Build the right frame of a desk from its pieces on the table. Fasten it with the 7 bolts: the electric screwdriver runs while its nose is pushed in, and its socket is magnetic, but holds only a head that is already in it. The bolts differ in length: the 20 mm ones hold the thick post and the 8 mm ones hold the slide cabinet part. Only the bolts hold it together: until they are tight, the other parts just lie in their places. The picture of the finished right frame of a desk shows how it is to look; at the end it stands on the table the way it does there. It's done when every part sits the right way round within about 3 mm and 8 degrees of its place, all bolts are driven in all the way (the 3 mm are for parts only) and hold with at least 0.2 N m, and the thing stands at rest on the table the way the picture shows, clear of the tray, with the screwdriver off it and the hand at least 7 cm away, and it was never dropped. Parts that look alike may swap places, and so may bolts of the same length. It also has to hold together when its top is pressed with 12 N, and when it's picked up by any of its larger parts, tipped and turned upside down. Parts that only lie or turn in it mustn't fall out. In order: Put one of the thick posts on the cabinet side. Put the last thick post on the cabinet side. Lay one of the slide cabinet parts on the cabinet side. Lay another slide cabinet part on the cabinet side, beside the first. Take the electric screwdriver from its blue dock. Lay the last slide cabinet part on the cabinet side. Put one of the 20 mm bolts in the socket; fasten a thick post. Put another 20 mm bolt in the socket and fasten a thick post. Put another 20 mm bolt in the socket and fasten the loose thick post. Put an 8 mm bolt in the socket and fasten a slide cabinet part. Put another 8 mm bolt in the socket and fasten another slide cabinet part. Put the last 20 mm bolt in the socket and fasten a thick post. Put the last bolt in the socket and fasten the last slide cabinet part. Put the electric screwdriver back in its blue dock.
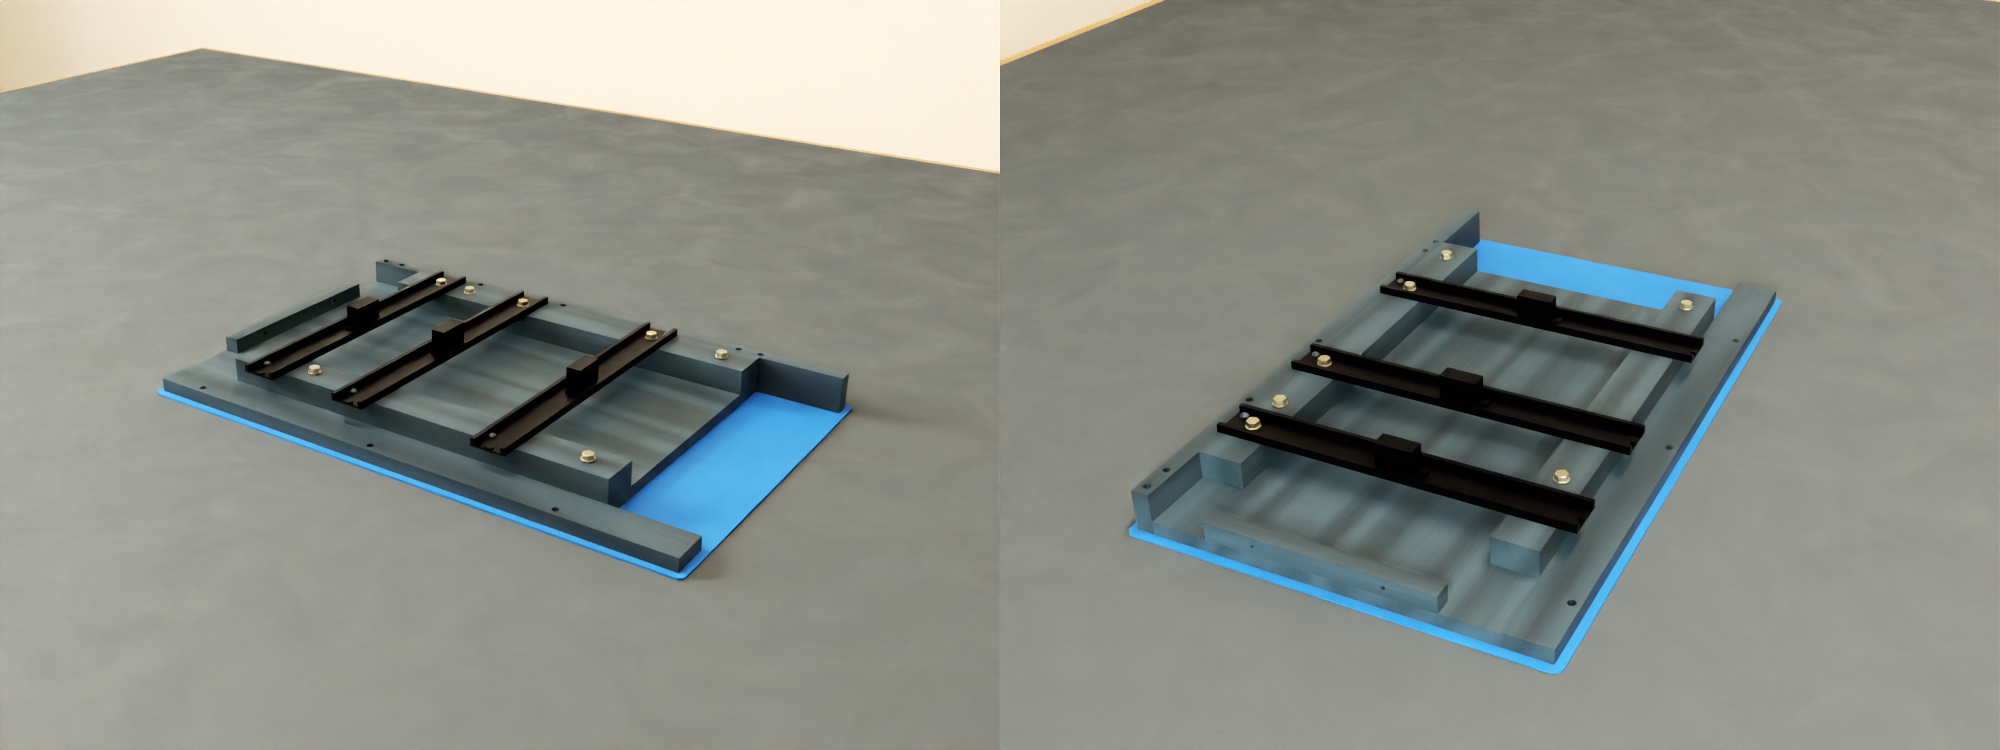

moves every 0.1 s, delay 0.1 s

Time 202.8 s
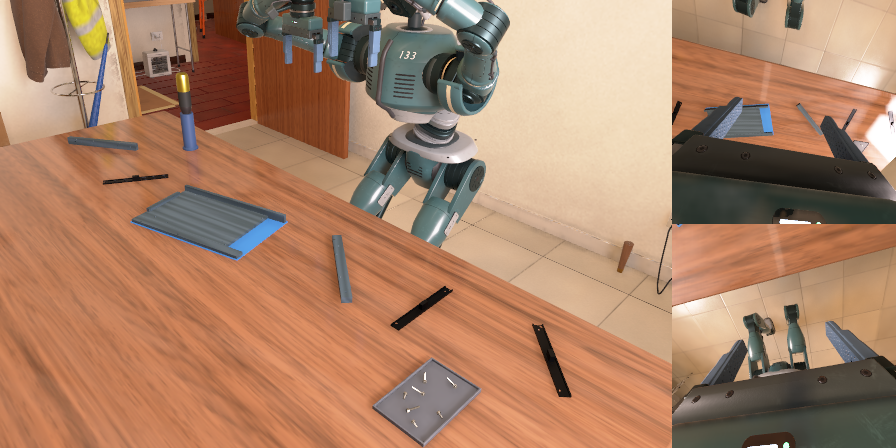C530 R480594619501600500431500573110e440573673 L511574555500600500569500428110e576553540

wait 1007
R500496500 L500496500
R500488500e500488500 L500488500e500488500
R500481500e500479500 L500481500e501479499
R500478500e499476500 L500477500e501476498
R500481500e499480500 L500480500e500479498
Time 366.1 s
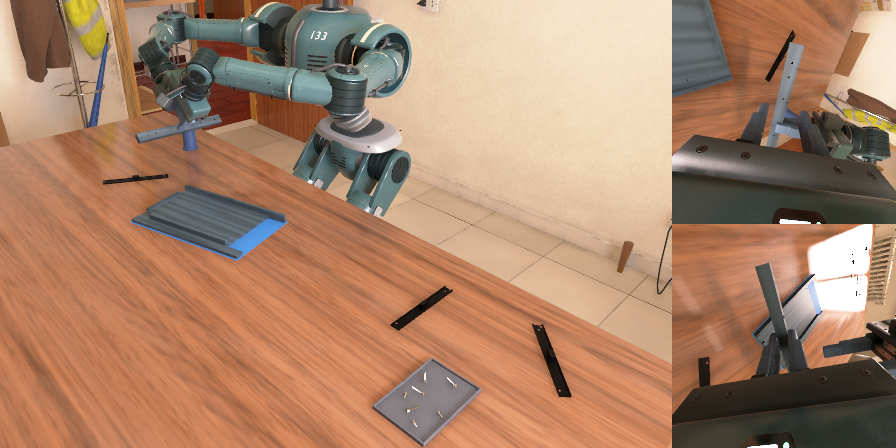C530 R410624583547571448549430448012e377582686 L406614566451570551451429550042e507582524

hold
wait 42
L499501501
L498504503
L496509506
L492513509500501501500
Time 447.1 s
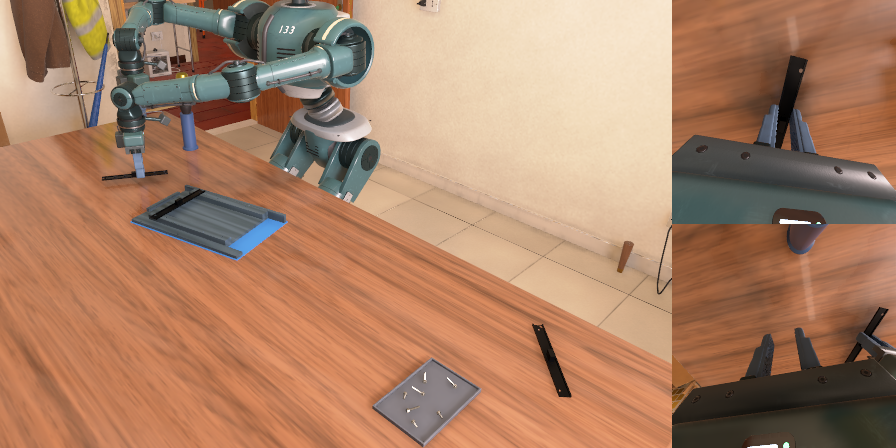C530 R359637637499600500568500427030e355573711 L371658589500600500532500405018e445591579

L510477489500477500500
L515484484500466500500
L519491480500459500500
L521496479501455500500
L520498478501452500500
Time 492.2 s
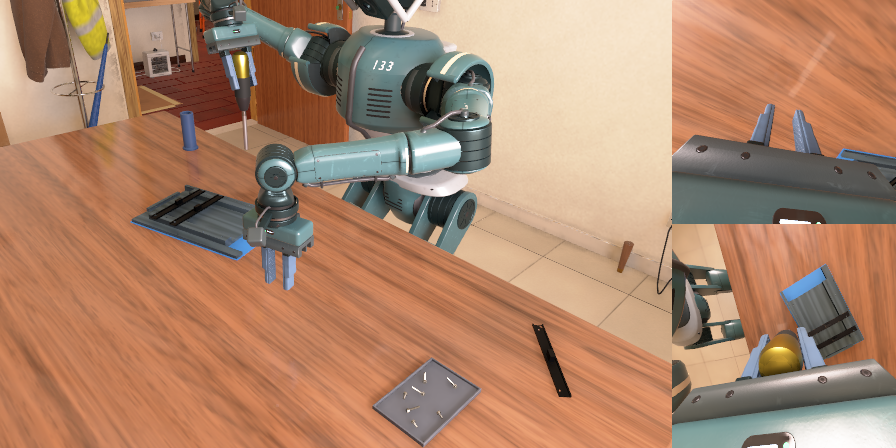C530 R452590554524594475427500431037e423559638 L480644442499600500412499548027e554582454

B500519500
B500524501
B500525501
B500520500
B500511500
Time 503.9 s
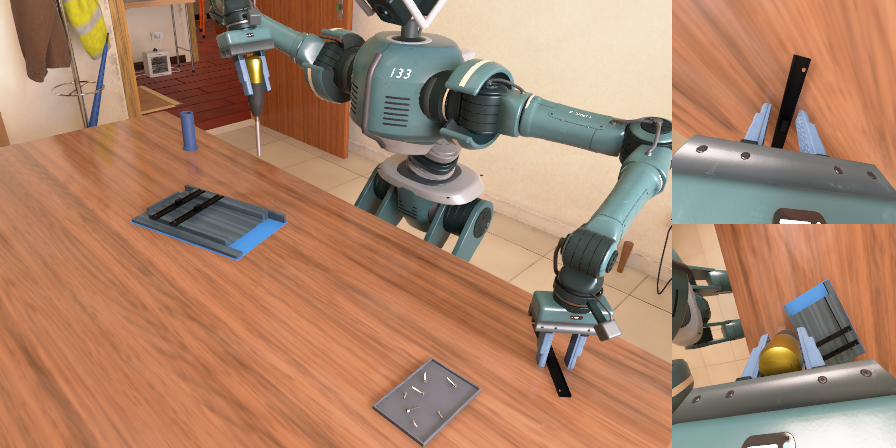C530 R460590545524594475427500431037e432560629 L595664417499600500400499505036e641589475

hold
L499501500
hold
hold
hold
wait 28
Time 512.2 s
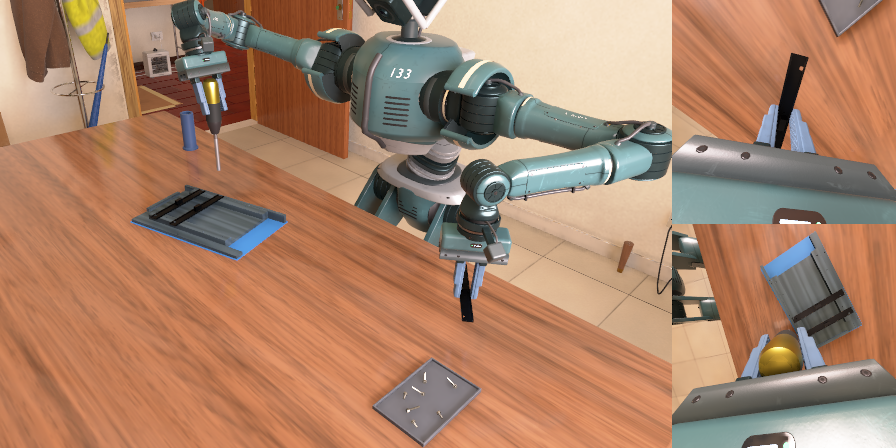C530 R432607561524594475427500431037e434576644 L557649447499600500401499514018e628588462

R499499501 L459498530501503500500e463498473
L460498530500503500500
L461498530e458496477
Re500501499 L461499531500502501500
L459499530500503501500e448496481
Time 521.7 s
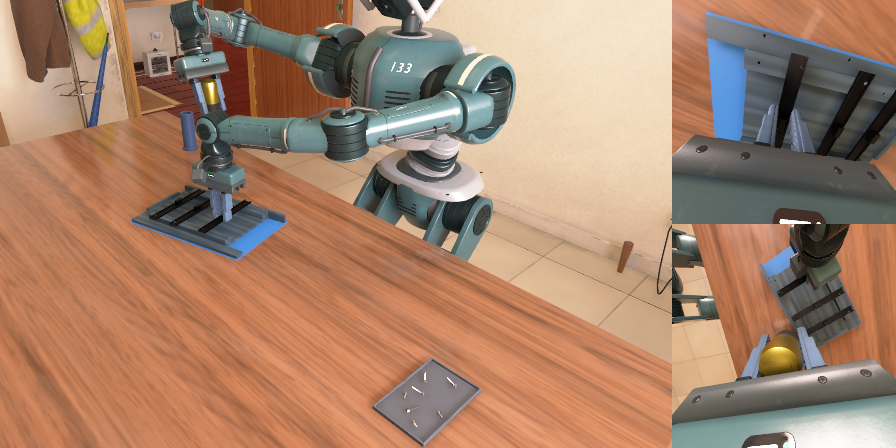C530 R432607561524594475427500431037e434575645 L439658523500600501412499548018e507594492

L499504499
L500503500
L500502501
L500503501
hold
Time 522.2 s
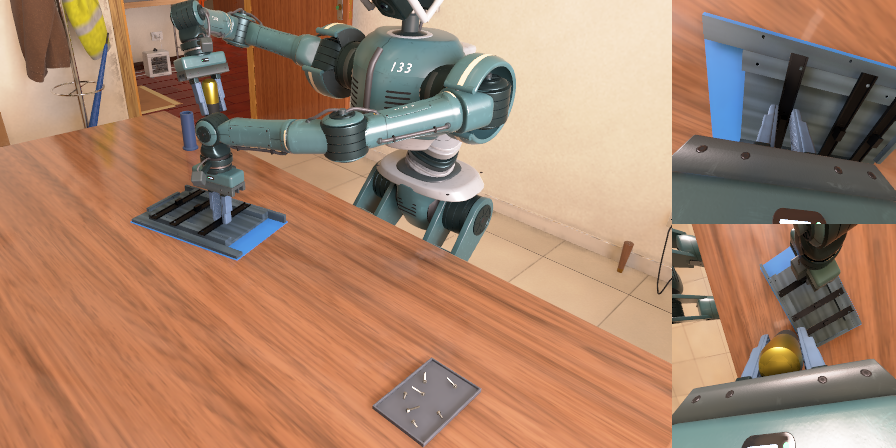C530 R432607561524594475427500431037e434575645 L439659523500600500412500548018e507594493

hold
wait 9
L500501500500501500515
L500501500500501500509
hold
hold
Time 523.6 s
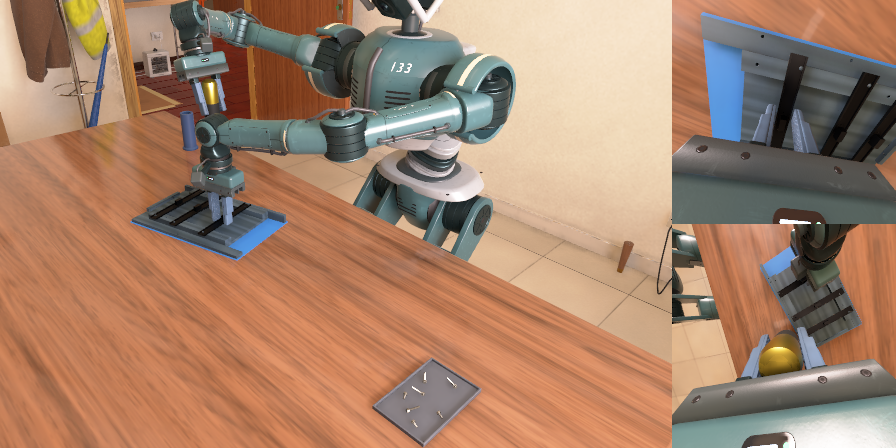C530 R432607561524594475427500431037e434575645 L439660523500600500413500549027e507595493

hold
hold
L500498500
L500494500
L500490500
L501487499
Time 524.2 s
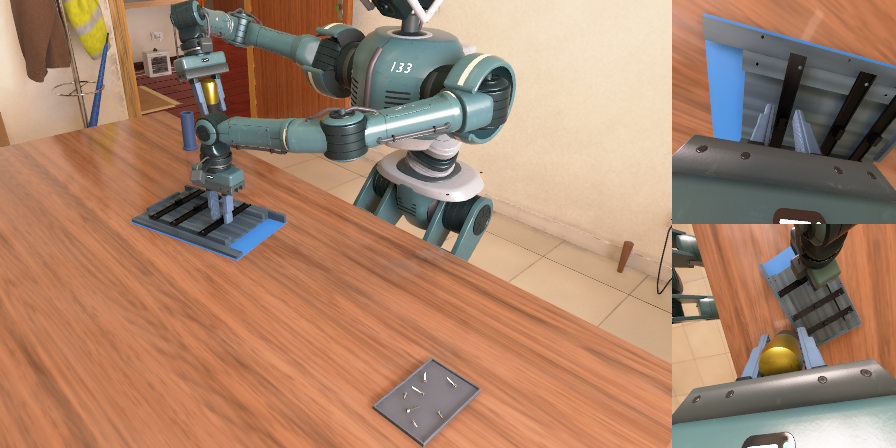C530 R432607561524594475427500431037e434575645 L439657523500600500413500549027e507593493

L501487499
L500489499
L501493500
hold
hold
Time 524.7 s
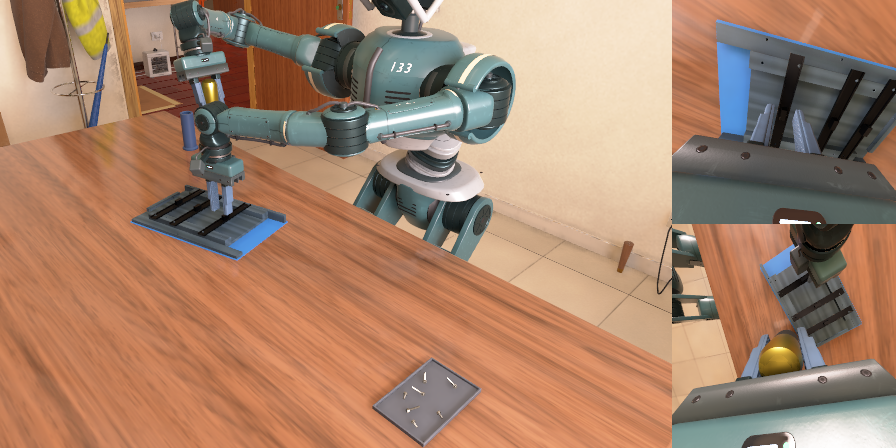C530 R432607561524594475427500431037e434575645 L439652522500600500413500549027e507591492

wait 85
L500499500
L500494500
L501489499500499500482
L506486492500497500500
L513486483500495500500
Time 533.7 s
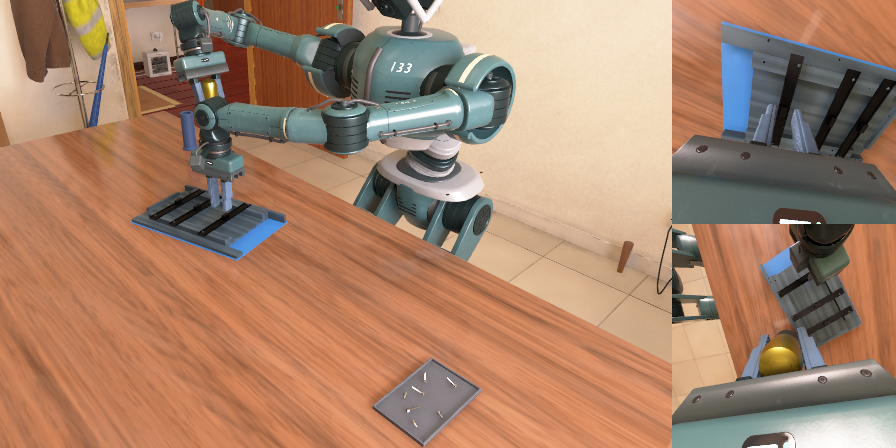C530 R432607561524594475427500431037e434575645 L440648521500600500412500547014e508589489

L522490473500492500500
L529496466500490500500
L533500462501488500500
L534503460501488500500
L533504459500488499500
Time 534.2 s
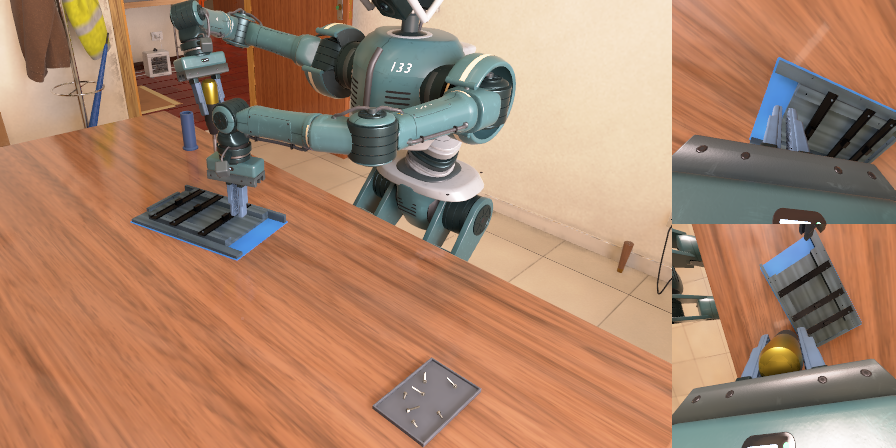C530 R432607561524594475427500431037e434575645 L455646502499600500404499529008e522587468

L533504458500488499500
L533503459500488499500
L533502459500487499500
L534502459500488499500
L534503459500488499500
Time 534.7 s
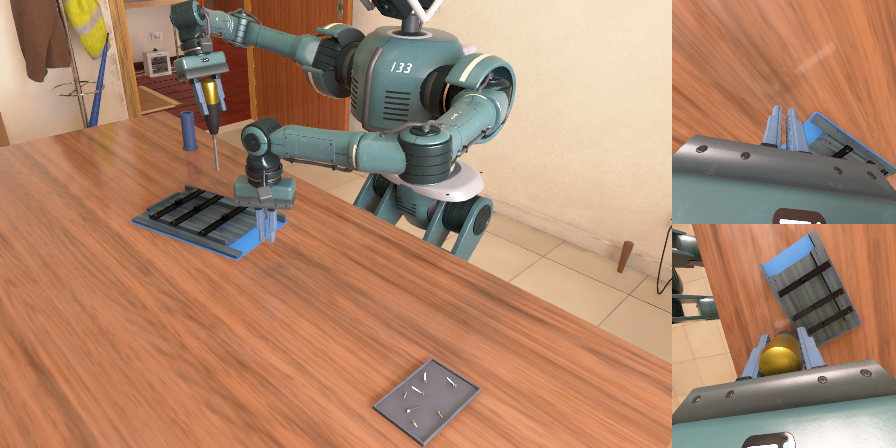C530 R432607561524594475427500431037e434575645 L473648479500600500400500506008e543587452

L535503459500488500500
L534501460500488500500
L534499460500488499500
L534499460500488499500
L534501460500488500500
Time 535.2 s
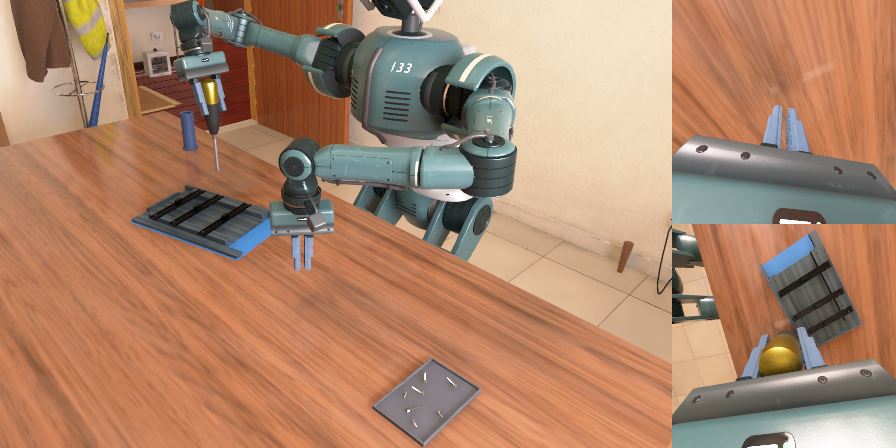C530 R432607561524594475427500431037e434575645 L492648457500600500402500482008e566588445

L534502460500488500500
L533503460500488500500
L532504460500488499500
L532504461499488499500e526497501
L532503461499488500500
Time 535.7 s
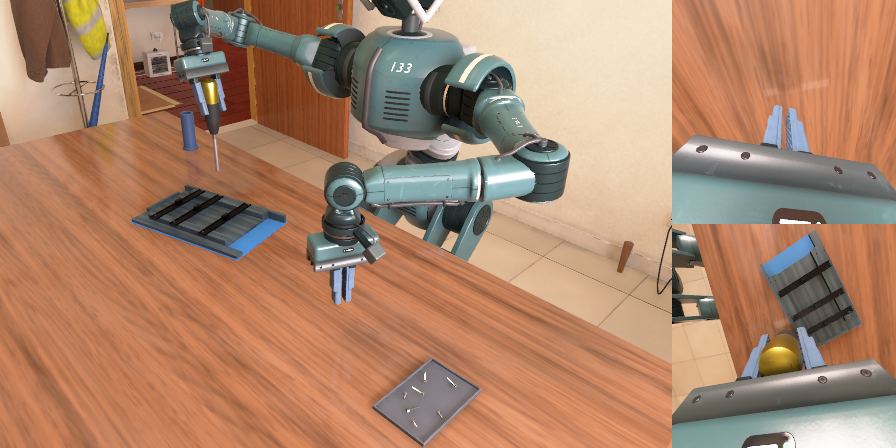C530 R432607561524594475427500431037e434575645 L510650434500600500408500460008e584588444

L531502461500488500500
L531502460500488500500
L532501459500488500500
L533502460500488500500
L531505463500489500500
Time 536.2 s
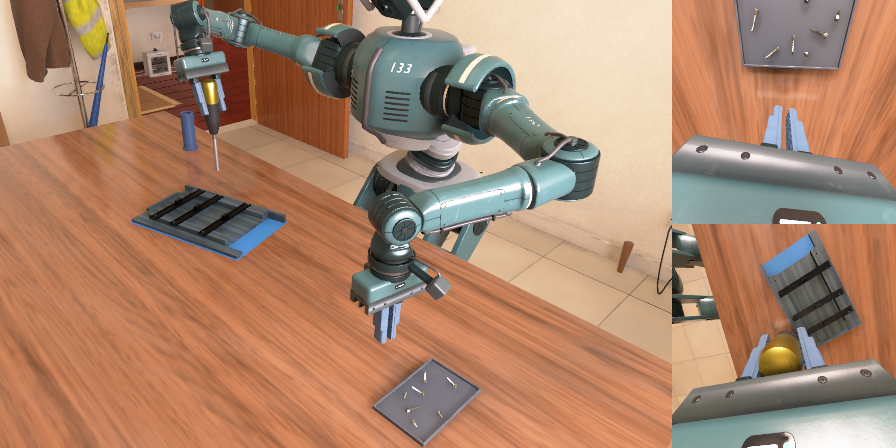C530 R432607561524594475427500431037e434575645 L528651412500600501420500440008e594588445

L526508468499490500500
L519511476499493499500
L513513485499496499500
L506512493
L502508498500499500500
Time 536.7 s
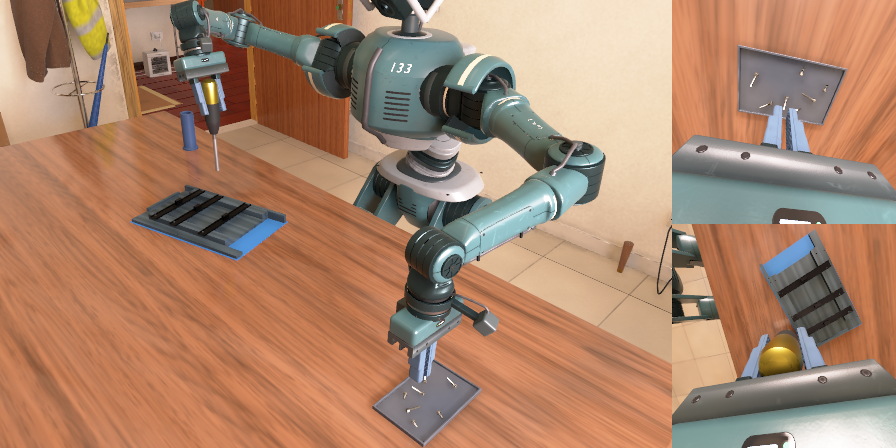C530 R432607561524594475427500431037e434575645 L537657401501600500427500431008e595590446

L499504500
hold
L500500500
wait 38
L500501500
L500503501
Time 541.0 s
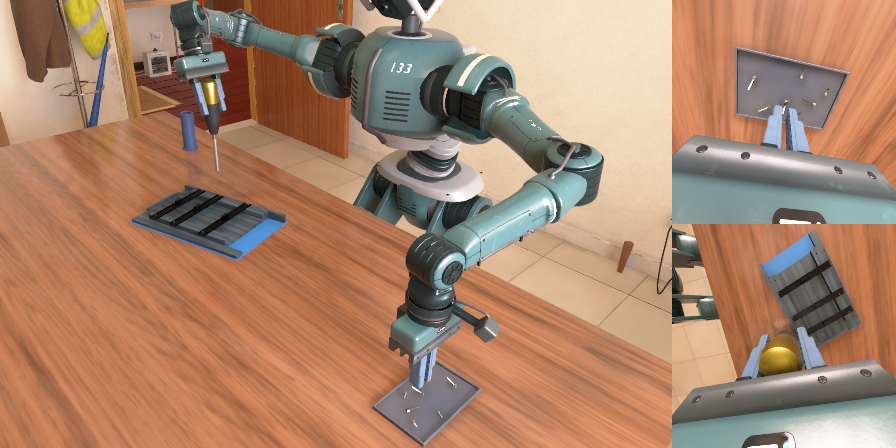C530 R432607561524594475427500431037e434575645 L537658401501600500428500431008e595590446

L499506501500501500500
L499509501
L499510501499501501500
L499510501
L500508501
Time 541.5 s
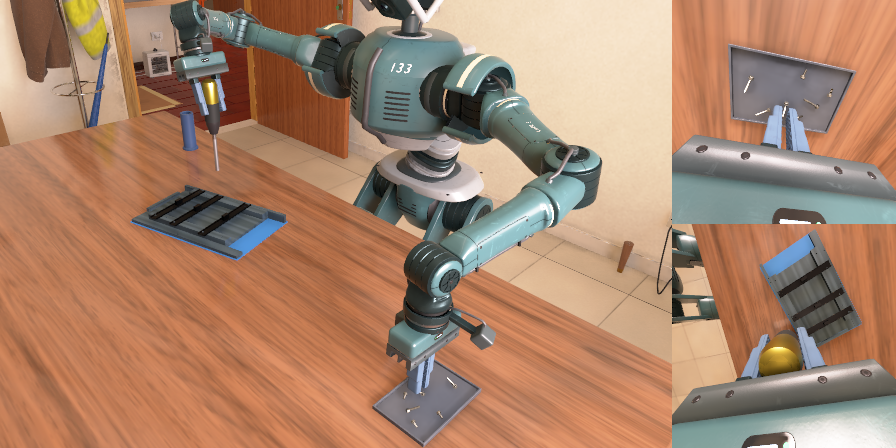C530 R432607561524594475427500431037e434575645 L536663401500600499427499432008e595592446

L500506500
L500504500
L500503500500500500492
hold
hold
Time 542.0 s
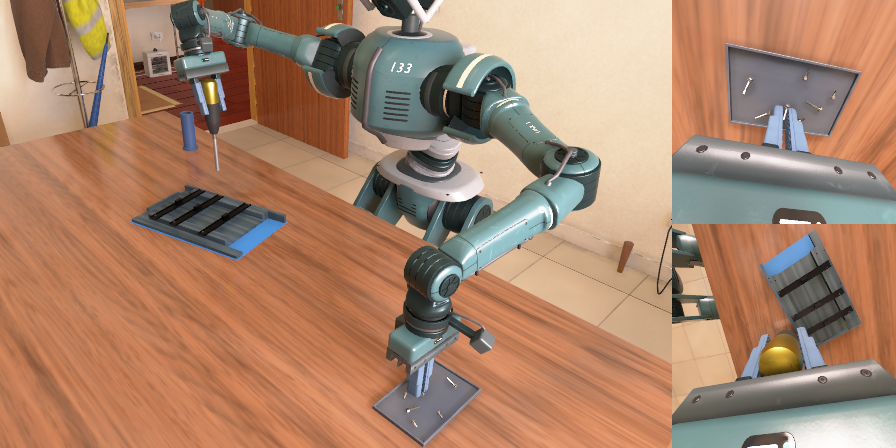C530 R432607561524594475427500431037e434575645 L537664402500600499427499432002e595592446

hold
L499503500
hold
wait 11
R500499499500498501500 L500502500
R500498499499493503500
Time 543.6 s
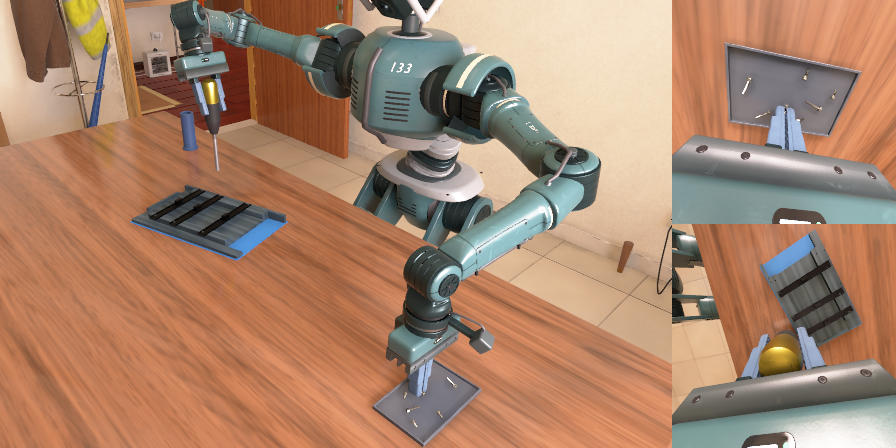C530 R432607561524594475428500431037e434575645 L536664401500600499427499432002e595592446

R499497499497485506500 L499500500
R499497498494475510500 L499496499e499495499
R500496498493466513500 L499490500501501500500
R500494498493460515500e499495497 L498483502501502501500
R500494497493457516500 L495480506502506502500
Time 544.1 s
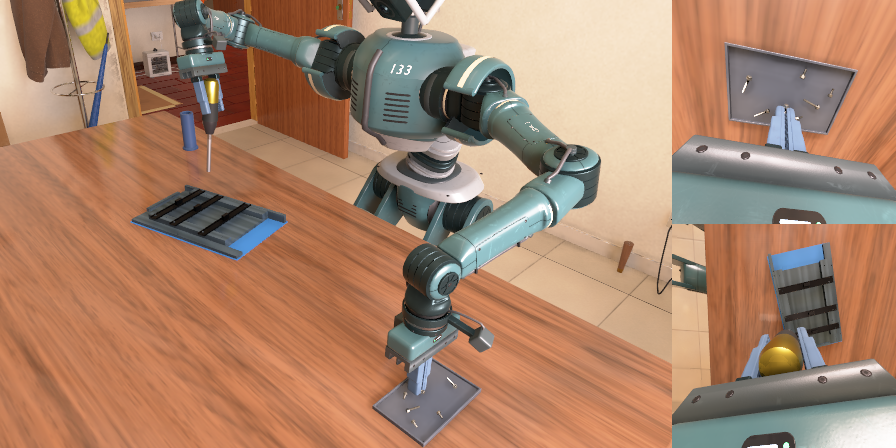C530 R431606560518596476466483407037e434575644 L536661402500600500426500433002e595590446

R500495497494457516500 L490480512503511503500
R500496498495456516500 L485484519505516505500
R501495498495456515500 L479489526507521508500
R501495497496456515500 L475494531507525510500
R500494497497456516500e499495497 L472497533507527512500
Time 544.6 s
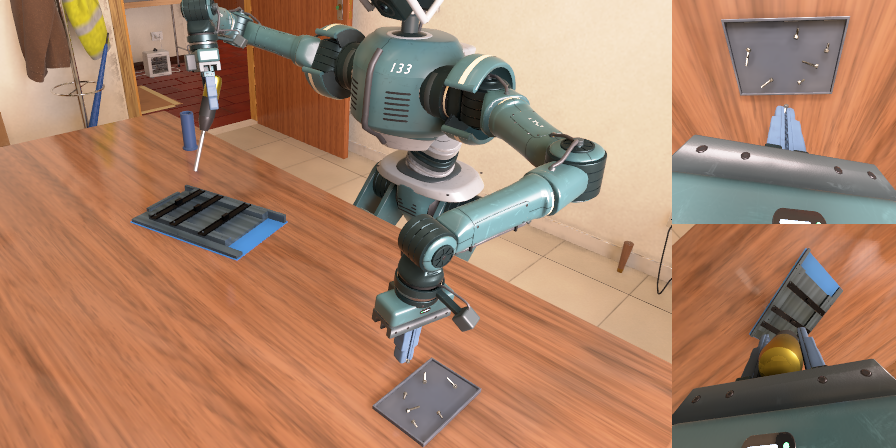C530 R431603559508597477551476418037e433574642 L528652411491599510410496457002e595589446

R499494498498456516500 L472498534507528514500
R500494498499456516500 L473497535505528515500
R499495498500456516500 L474496535504527515500
R499495498501456515500 L474495533504526516500
R500495497502455515500 L473496532503526518500
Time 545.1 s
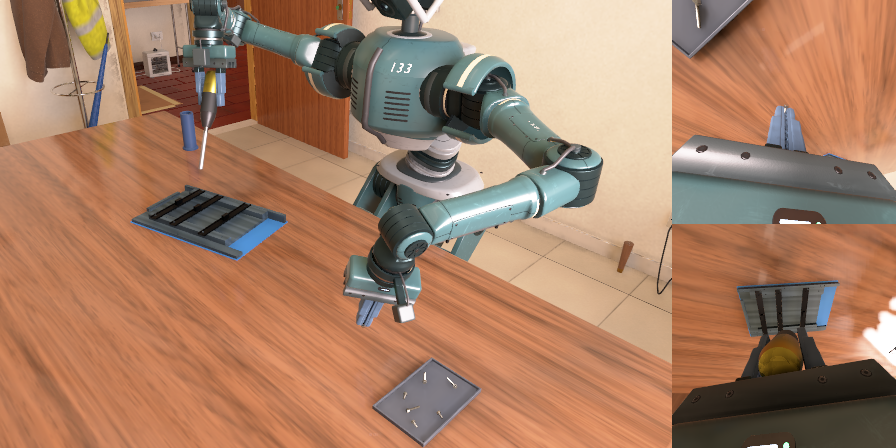C530 R430601557497598478599499486037e432572639 L513651431476592529404473506002e594592445

R500495497503455515500e499495496 L473495532502526519500
R499496497504456515500 L474495532501525520500
R500495497504456515500 L473496533500525521500
R501495497505456515500 L473496533499524522500
R500494497506456515500 L474496533499522522500
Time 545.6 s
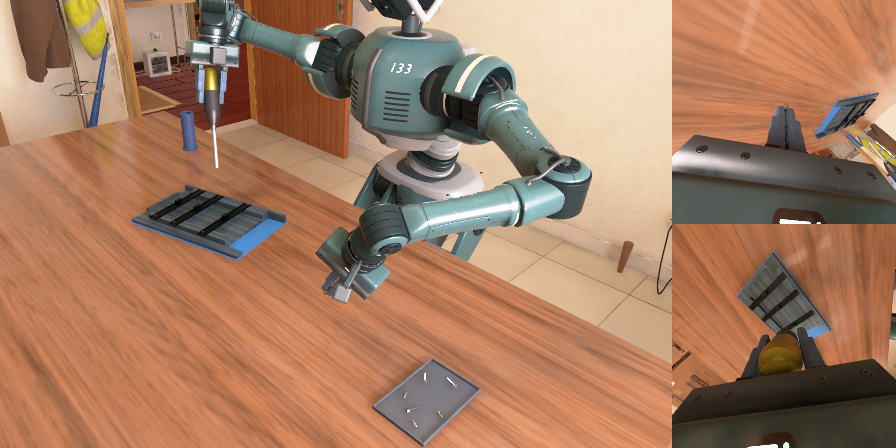C530 R430599555488597479572523566037e431571637 L497648449462579547435441547002e590598445

R500494497508456514500e499495495 L474496534498521523500
R499495498509457514500 L473496534497520524500e489513502
R500494498509456515500 L472495534497519525500
R500494497510457514500 L473494533496518526500
R502494493511462512500 L473495533495517527500
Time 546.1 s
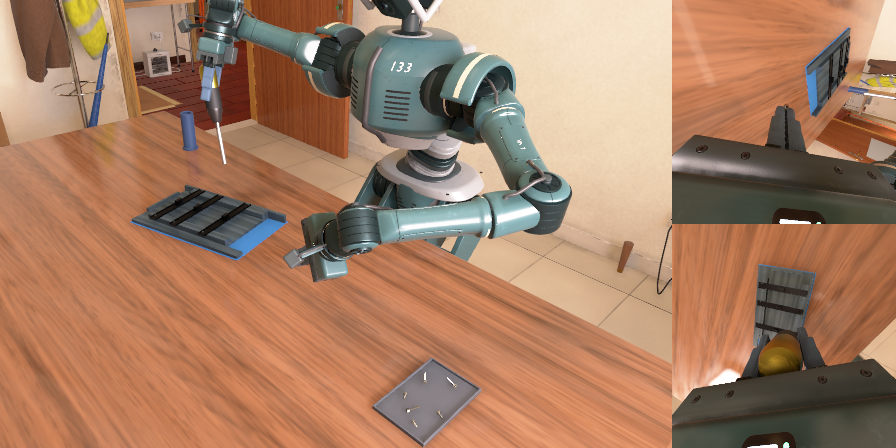C530 R430596554478596481492518598037e430568634 L482646468450562561488426566002e583606447

R505494485509470510500 L473495533495516528500
R510495477507483507500 L474495532495515528500
R515496468505498504500 L473494531494513528500
R518496460502509502500 L473494531493512529500
R521495456501516500500e503476443 L474494533493511530500
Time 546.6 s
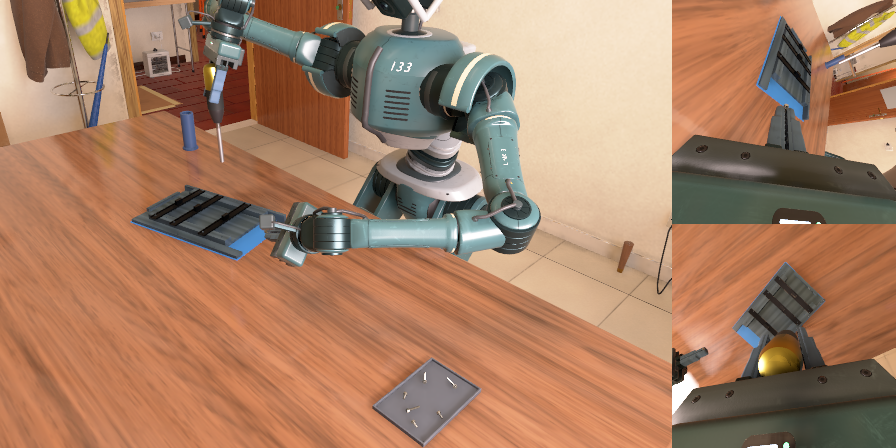C530 R435594541471595487459500591037e426561614 L467642486443539572545442568002e573620452

R522495455500518500500e512469444 L476494532493509530500
R520496454499519501500 L477494530493507529500
R518497456499518501500e517482447 L479494527493505527500
R516499460500517500500e521481453 L482496524494504523500
R513497468499514501500e522481465 L486497518495503518500
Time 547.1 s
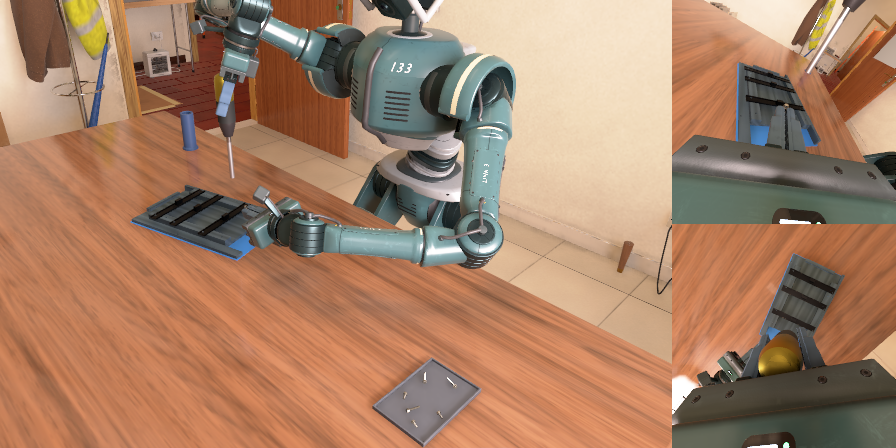C530 R445593516467594498492499600037e435548584 L454638503438516577576484564002e563633462

R509497478499509501500 L490498512497502512500
R505497488499505500500 L494500506498501506500
R502498495 L498500503
L500499501500500501500
hold
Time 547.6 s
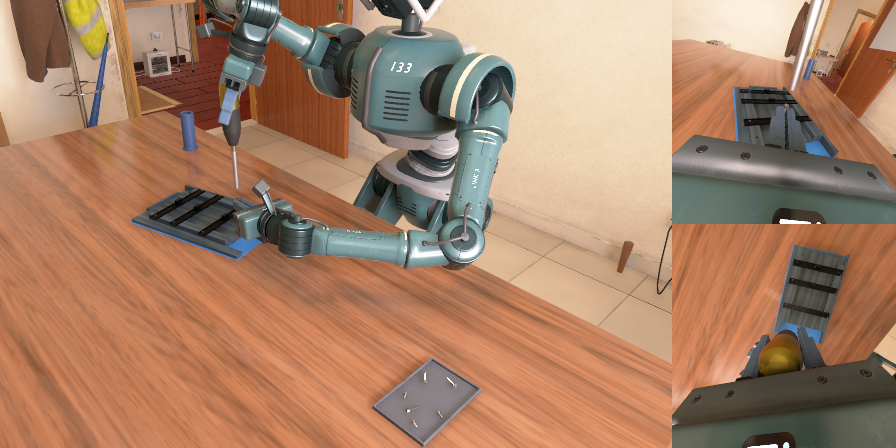C530 R449592507466594502505500600037e439545576 L451638508438510578579499562002e560636466

hold
hold
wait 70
R501503499
R501508498
R500510498
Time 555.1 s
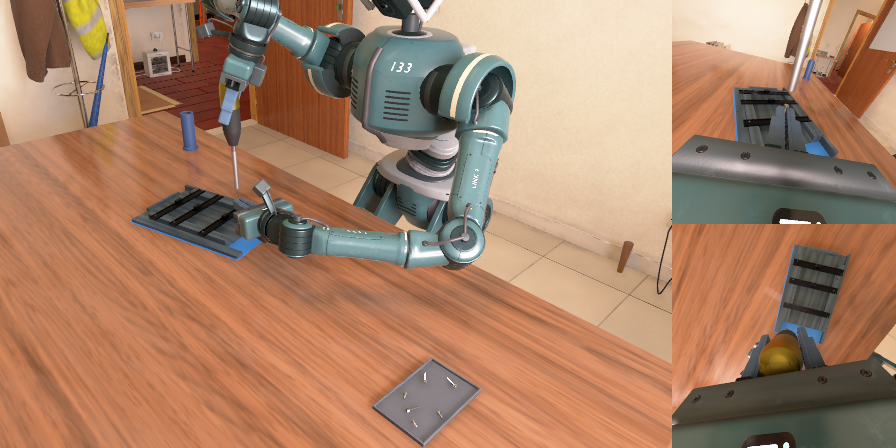C530 R449593507467594501505500600037e439546576 L451638508438509578579499562002e560636466

R500508499
R500505499
R500503499
hold
R501500499
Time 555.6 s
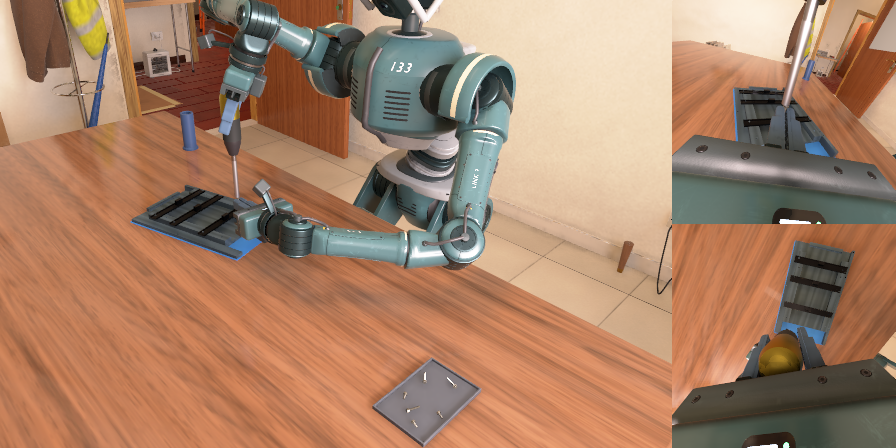C530 R448597506466594501505500600037e438547575 L451638508438509578579499562002e560636466

hold
R502500501
hold
R500499502
R498500501
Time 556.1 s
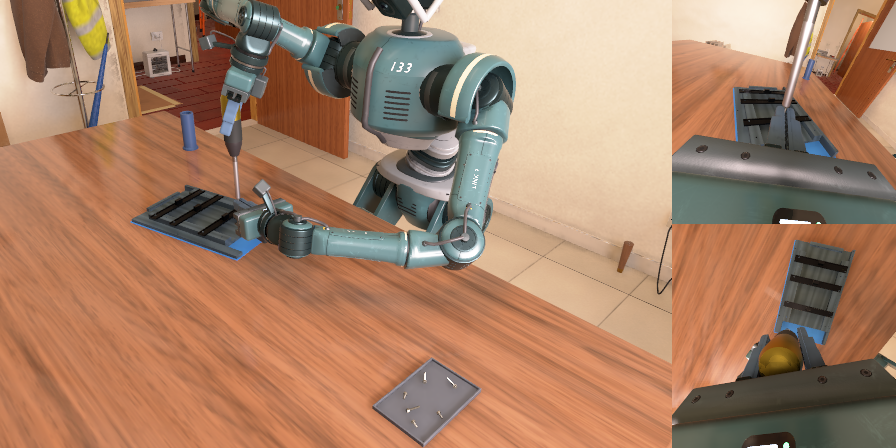C530 R449597506466594501504500600037e438547575 L451638508439510578579499562002e560636466

R498500499
R499499498501494501500
R501499498500486501500 L501500500
R501499498499477501500e495501511
R500499497500470501500
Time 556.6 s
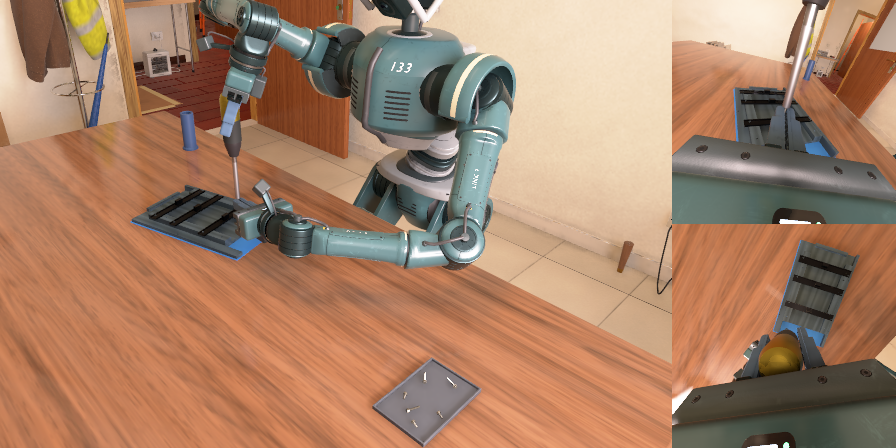C530 R449598506467594497490500599037e437548578 L451638508438509578578499562001e560636466

R500499496500467500500
R501499497499466500500
R502499497499466501500
R503499497499466501500
R503499497500466501500e492509514
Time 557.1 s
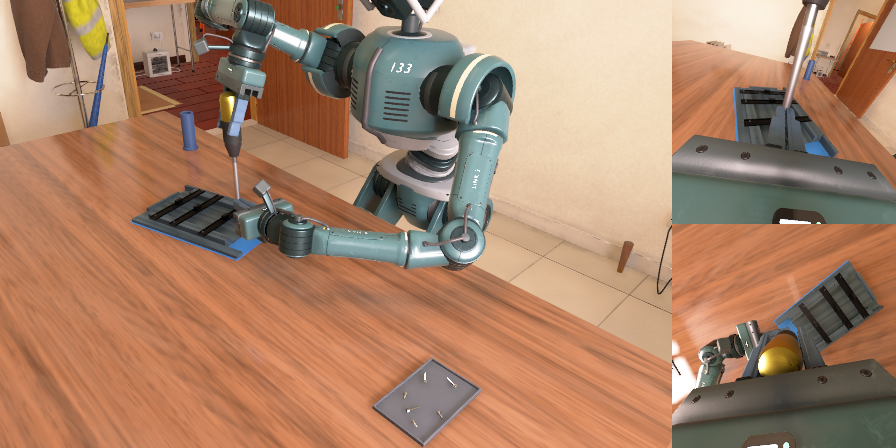C530 R450598504475594478432500574037e431554586 L451638508438509578578499562001e560636466

R502499497499468500500
R502499498499471500500
R503499499499476501500
R502500499499488501500
R500500500499499500500
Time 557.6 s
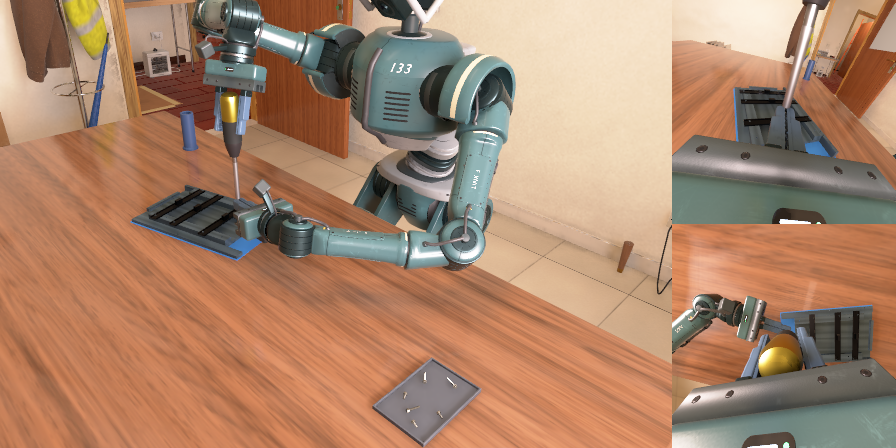C530 R451598504490594469405500530037e428558590 L451638508438509578578499562001e560636466

R499500500499506500500
R499500500499509500500
R499500500499509501500
R500500500499507501500
R500500499499502500500
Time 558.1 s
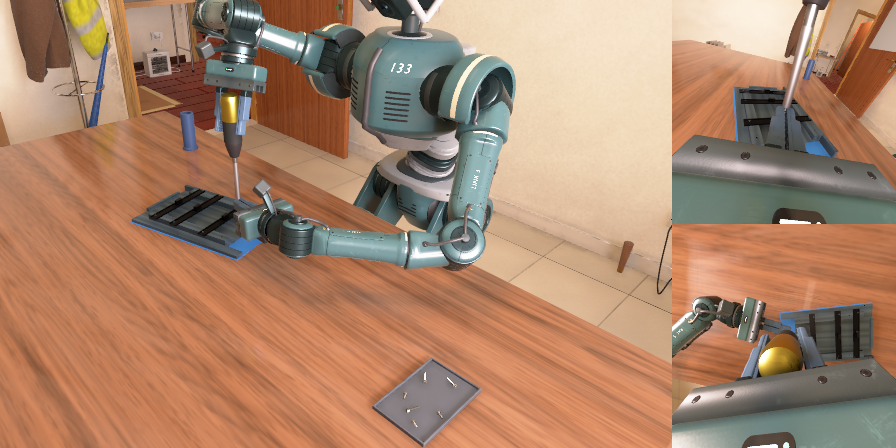C530 R451598504486594470409500541037e429557589 L451638508438510578579499562002e560636466

R500500499499497500500
hold
hold
hold
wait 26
L500499500500500500514
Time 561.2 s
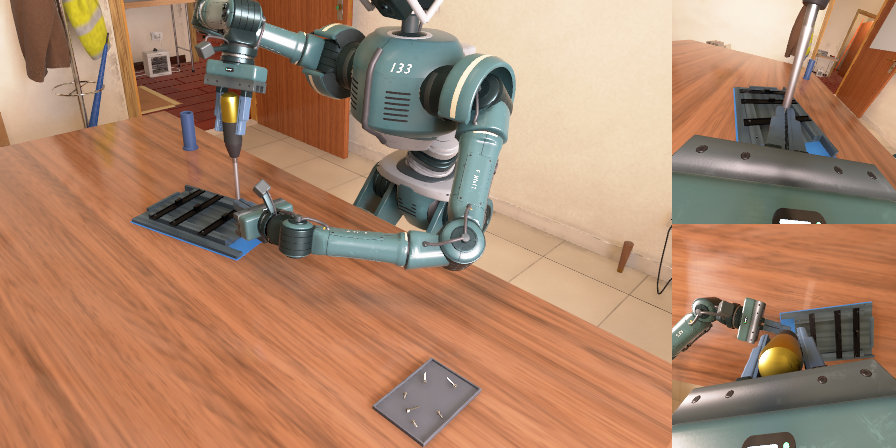C530 R451598504487594470408500540037e429558589 L451638508438510578578499562002e560636466

L500499500500500500510
R500499500 L500500500
hold
hold
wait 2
L501501498
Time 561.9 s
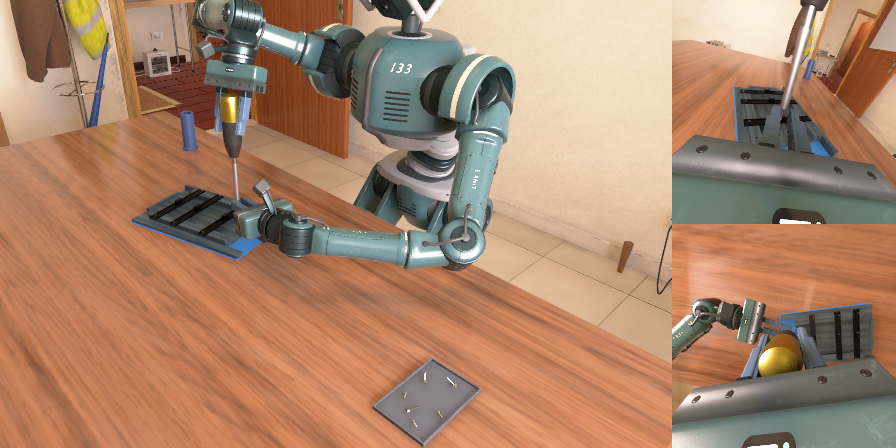C530 R451598504487594469408500540037e429558589 L451638508438510578578499562012e560636466

R500499500 L505502494
L510503488501500497500
L517503481502499492497
R499498501 L525504473503498485506e524482481
R498497503 L531505467504496477500
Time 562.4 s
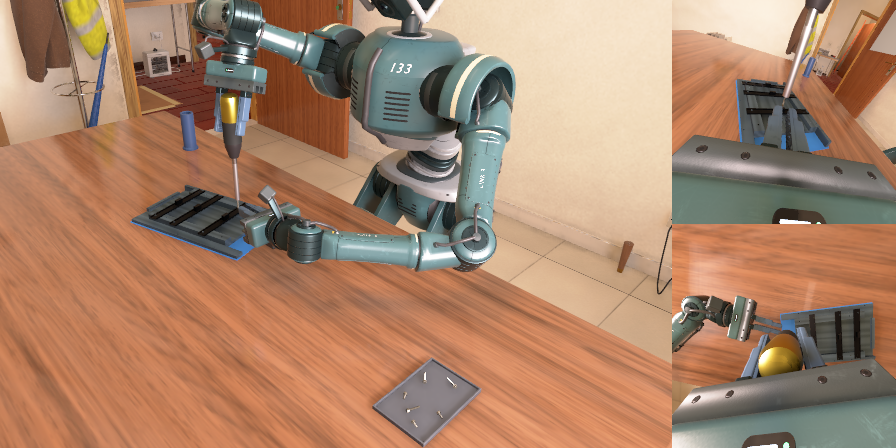C530 R451598504487594469408500540037e429558589 L458639499439515577576488563008e568632461

R496498507501501500500 L535506465506493469500
R493500513501502500500 L536507464507491465500
R488502521500503500500e496501523 L537507463507489464500
R484504527500505500500 L537507461507487464500
R482505530500506500500 L537505462506485466500
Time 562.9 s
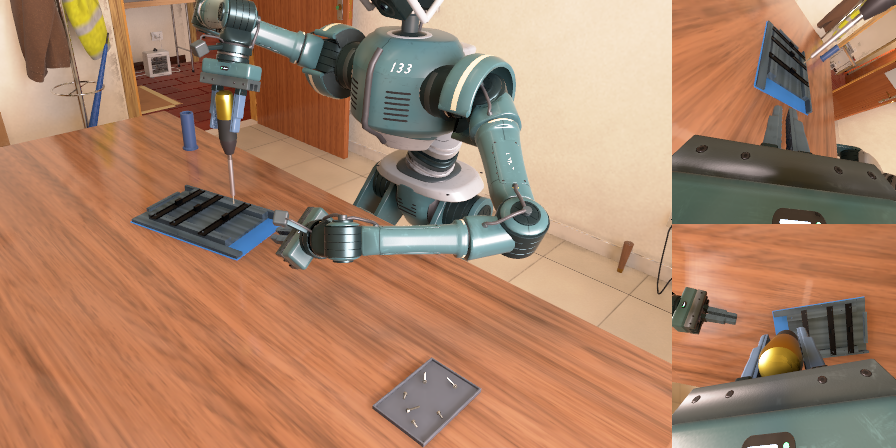C530 R445599513485594470410500544037e427559599 L478643478444545570539440570008e583615450

R480506531500506500500 L538505462505482467500
R479507533500505500500 L539505462504480467500
R479507534501505500500 L539505461503479468500
R480506533501506500500 L540506460502477469500
R481504533500506500500e504508535 L540508461502475471500
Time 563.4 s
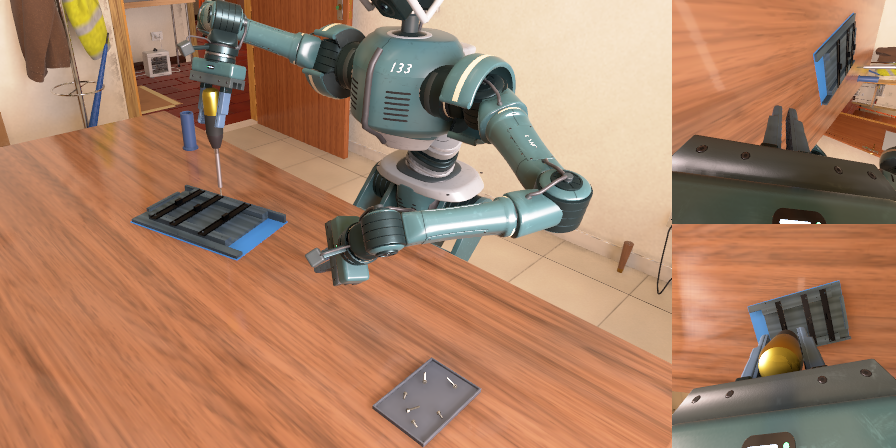C530 R434603531482594472416500554037e426565618 L499647456456572554470432567008e596601447

R481503534500506500500 L540508461501474472500
R480504534500506500500 L539506461499472473500
R481505532500506500500 L538504460497471475500
R483506529501505500500 L539504460497470477500
R485509523501504500500 L541505460495469478500
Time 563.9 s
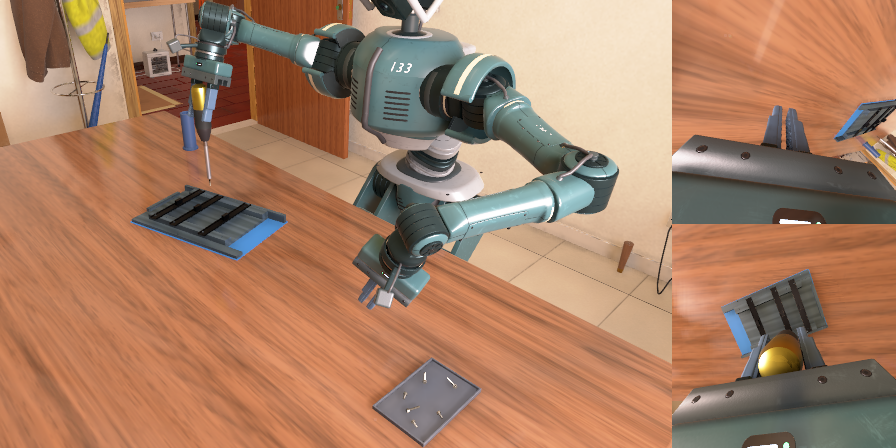C530 R424606549480594474422500562037e430572636 L522650433473591532414463534008e604594448

R489512517500503500500 L542506461494468479500
R493511511 L542503462492467482500
R496508506500501500500 L541503464491468484500
R499506502 L538505467491470486500
R500504500 L531508471492475489500
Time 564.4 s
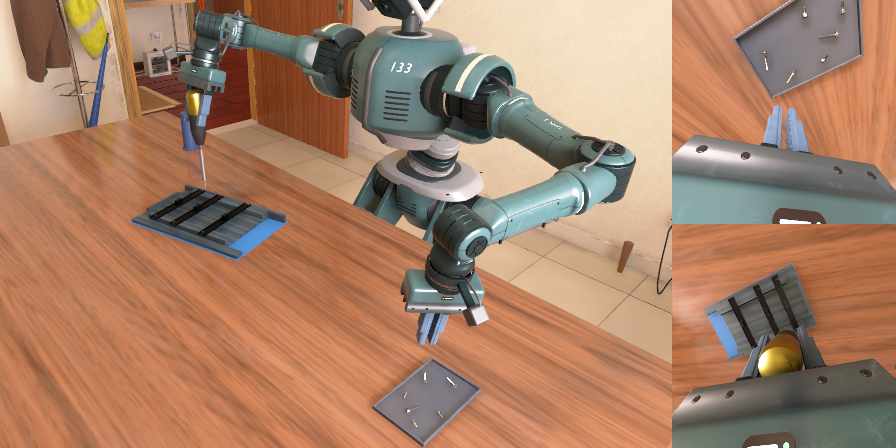C530 R420612554479594475424500565037e432576642 L544652413493599508402495479008e610591450

L521511478494482493500
L511513487496489496500e498499499
L503511494
L500508498
hold
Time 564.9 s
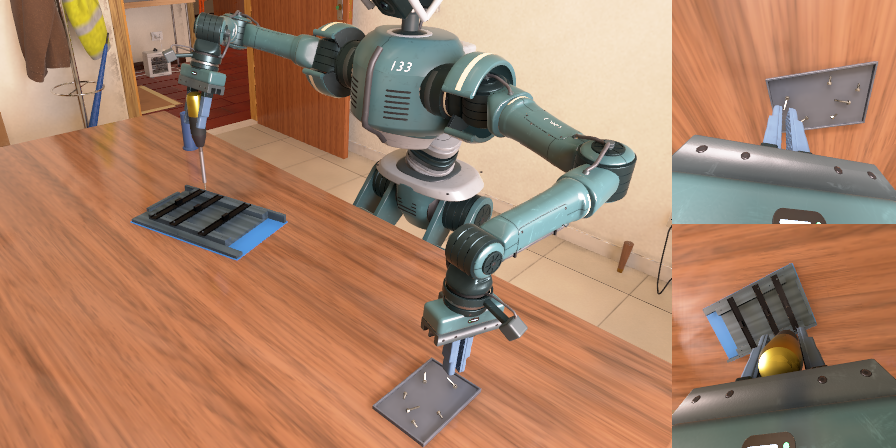C530 R420613554479594475424500565037e432576642 L550658406500600501408500461008e609591450

hold
hold
hold
hold
hold
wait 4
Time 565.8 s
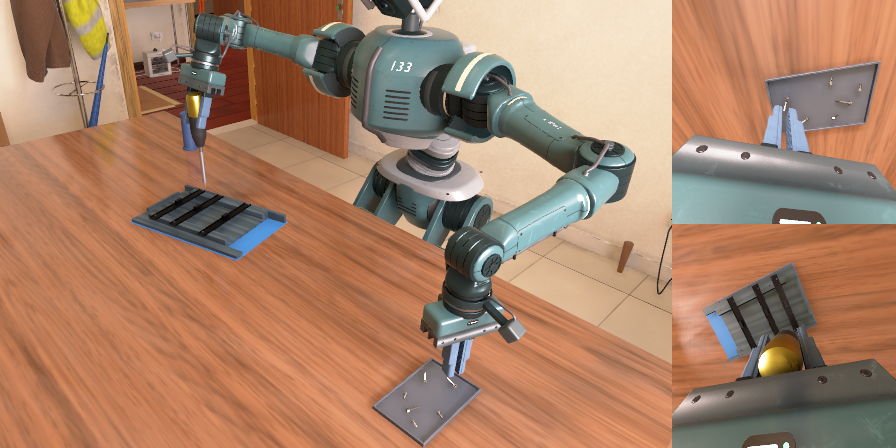C530 R420613554479594475424500565037e432576642 L550658406500600501408500461008e609591450

hold
hold
hold
hold
hold
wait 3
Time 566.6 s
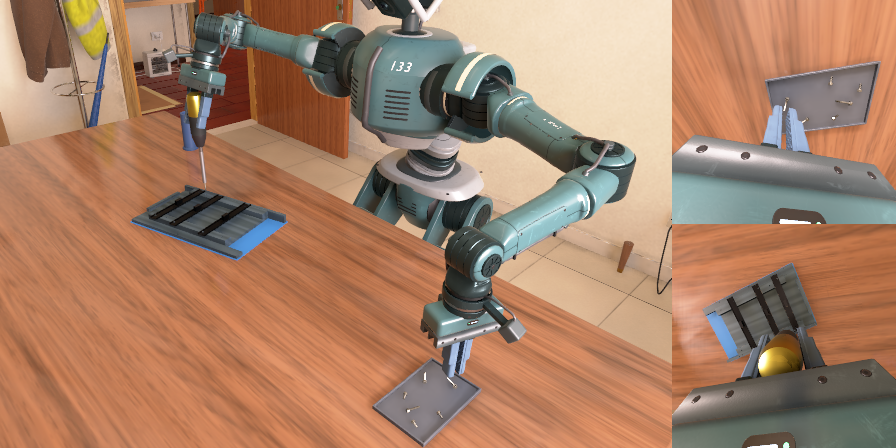C530 R420613554479594475424500565037e432576642 L550658406500600501408500461008e609591450

hold
hold
hold
hold
hold
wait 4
